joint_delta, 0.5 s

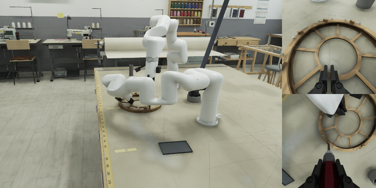R joints 42 20 17 97 -8 63 95, 374 139 194, 2 -1 -100, -56 -83 0, 32. L joints -24 86 78 84 -39 82 -99, 481 5 34, -61 -36 -70, -50 87 0, 7. Camera 728 1462 645, -20 -91 -35, -98 21 2

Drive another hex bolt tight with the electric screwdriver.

R526500468507512495496468 L500503494502495495499501
